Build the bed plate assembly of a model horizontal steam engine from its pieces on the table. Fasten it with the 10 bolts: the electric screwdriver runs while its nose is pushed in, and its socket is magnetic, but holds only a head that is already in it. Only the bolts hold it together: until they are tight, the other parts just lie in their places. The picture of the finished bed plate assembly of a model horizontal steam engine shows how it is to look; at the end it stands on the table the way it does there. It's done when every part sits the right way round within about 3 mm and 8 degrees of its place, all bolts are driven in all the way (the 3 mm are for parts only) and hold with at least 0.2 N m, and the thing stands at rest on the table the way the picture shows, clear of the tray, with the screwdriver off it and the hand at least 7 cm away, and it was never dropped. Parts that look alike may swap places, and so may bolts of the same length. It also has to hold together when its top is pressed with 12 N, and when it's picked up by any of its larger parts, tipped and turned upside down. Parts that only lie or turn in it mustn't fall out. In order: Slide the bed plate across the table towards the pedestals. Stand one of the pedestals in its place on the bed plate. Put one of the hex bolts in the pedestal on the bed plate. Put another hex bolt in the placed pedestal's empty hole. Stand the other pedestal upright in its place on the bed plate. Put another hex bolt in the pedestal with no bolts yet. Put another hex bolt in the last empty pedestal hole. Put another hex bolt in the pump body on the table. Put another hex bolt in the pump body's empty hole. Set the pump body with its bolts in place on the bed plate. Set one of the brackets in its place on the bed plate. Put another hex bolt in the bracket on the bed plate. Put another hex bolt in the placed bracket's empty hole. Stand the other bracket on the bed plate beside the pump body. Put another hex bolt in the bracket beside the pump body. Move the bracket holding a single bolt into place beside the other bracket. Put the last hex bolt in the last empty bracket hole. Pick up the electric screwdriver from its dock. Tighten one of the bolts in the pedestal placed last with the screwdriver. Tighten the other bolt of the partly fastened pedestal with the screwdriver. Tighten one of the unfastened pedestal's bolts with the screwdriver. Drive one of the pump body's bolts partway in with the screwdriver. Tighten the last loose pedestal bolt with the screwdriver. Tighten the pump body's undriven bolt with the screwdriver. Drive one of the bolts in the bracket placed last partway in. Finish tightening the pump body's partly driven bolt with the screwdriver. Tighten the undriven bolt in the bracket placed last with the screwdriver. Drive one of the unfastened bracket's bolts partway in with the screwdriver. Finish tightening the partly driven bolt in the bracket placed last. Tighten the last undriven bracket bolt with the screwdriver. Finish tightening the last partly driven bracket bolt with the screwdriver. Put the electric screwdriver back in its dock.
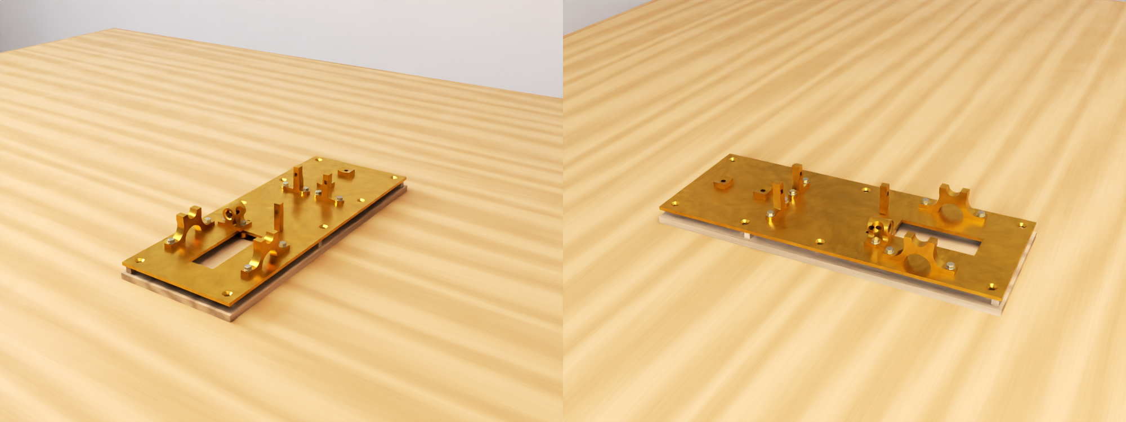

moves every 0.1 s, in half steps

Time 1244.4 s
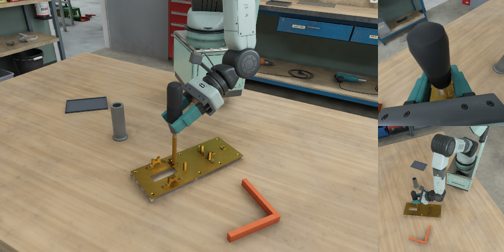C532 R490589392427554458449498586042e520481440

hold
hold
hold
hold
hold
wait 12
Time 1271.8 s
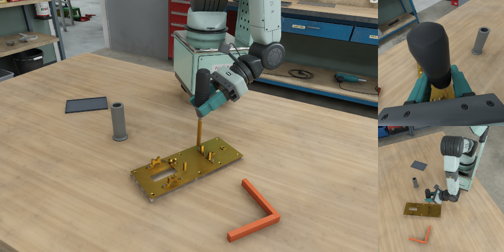C532 R506588410423553465458498591042e532478443

R500506500
R500504500
R500504500
hold
R500502500
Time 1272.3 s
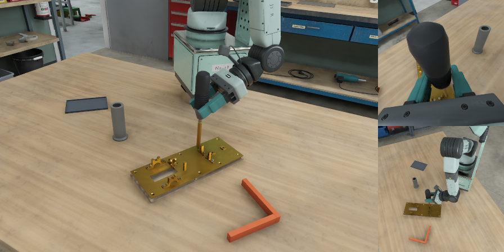C532 R506589410423553465458498591042e532479442

hold
R501502498
hold
R503500497
hold
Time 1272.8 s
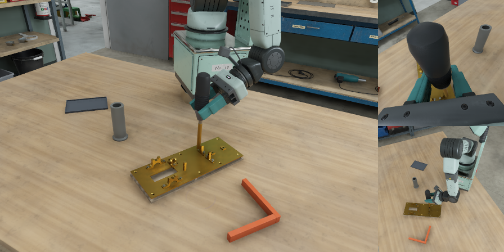C532 R506590410423553465458498591042e532480442

hold
hold
R502498501
R500498503
hold
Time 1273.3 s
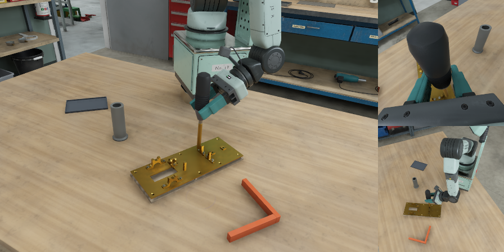C532 R507590410423553465458498591042e533480442

hold
hold
hold
hold
hold
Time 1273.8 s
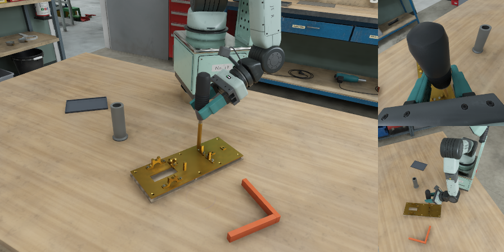C532 R507590410423553465458498591042e533480442

hold
R500500500
R500502500
R500504500
R500506500
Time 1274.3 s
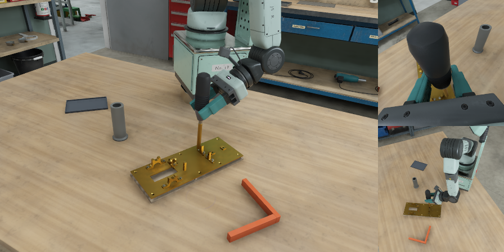C532 R507590410423553465458498591042e533480441

R499508502
R499508502
hold
R500506500
hold
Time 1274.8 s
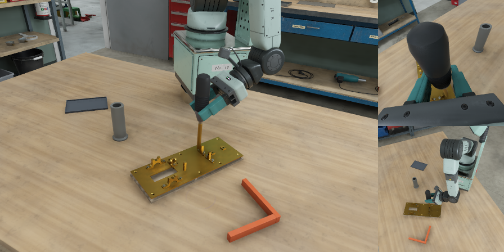C532 R507591410423553465458499591042e533481441

hold
hold
hold
hold
hold
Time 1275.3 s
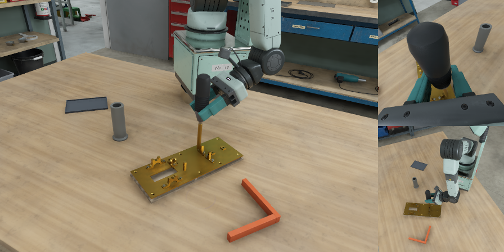C532 R507591410423553465458498591042e533481441

hold
hold
hold
hold
hold
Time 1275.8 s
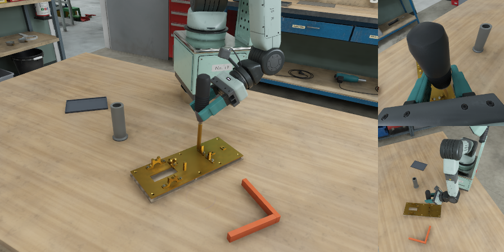C532 R507591410423553465458498591042e533481441

R499500502
R500498500
hold
hold
hold
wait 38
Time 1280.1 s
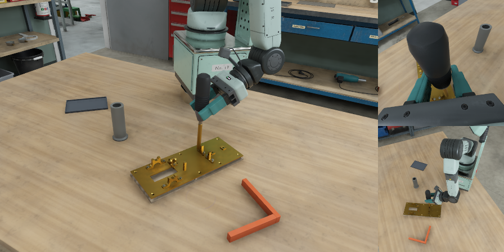C532 R507590410423553465458498591042e533481441

R499496502
R499486502
R496474499
R490464494
R476464485498500499500
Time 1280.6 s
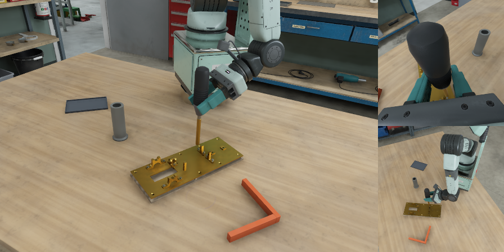C532 R505585409423553465458498591042e531477444

R460466477
R446474468496500499500
R437484463494500498500
R439496464494500498500
R449502471497500497500
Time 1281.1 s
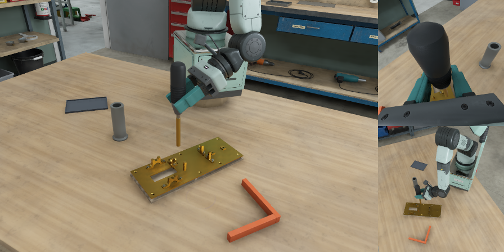C532 R490581400424554463458502591042e522473446

R464506481497500497500
R479510488
R490512494
R497512497
R500512500
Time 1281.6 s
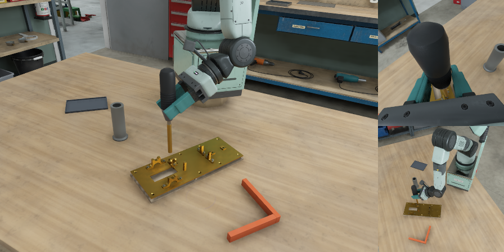C532 R486584398425554463458504591042e518475444

R502512501
R502508501
R500504500
hold
R500500500
hold
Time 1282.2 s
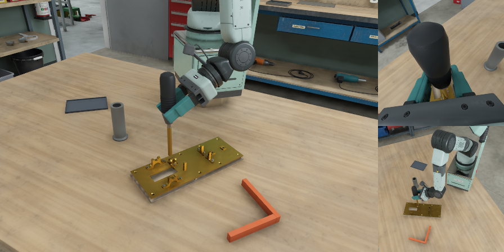C532 R486586398425554463458504591042e519477442

hold
Re491502498
hold
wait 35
R500500500
R500504500
